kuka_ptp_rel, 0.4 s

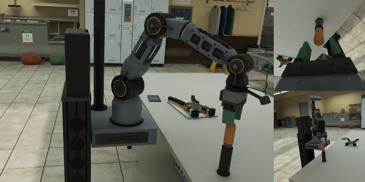R joints 50 22 92 1 66 0, 362 -364 220, 0 0 -100, -77 -64 0, 56. Torso joints 430. Base. Camera -151 -1150 567, 20 93 -29, 98 -20 5

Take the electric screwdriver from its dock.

PTP_REL {A1 -0.03, A2 2.76, A3 2.50, A4 0.00, A5 -5.26, A6 0.02}
GRIP(48.2)
